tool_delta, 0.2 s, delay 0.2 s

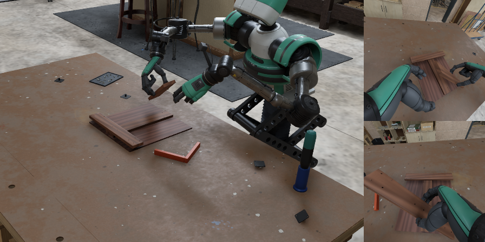R -49 812 1801, 47 78 -41, -85 28 -44, 44, tips 15 16 124, 24 74 126, 7 74 126, -10 43 56, -21 41 51. L 56 753 1656, -15 64 75, 81 -35 47, 72, tips 15 -3 125, 24 -90 126, 6 -90 125, -10 -40 66, -22 -39 60. Base. Camera 1714, 2 47 88, 100 -5 0

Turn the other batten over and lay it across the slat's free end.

R484517508487455479485t503533491i498483496m499483494r500500500l501499500 L455505475512455523499t500500500i500499500m500499500r500500500l500500500 B500500500
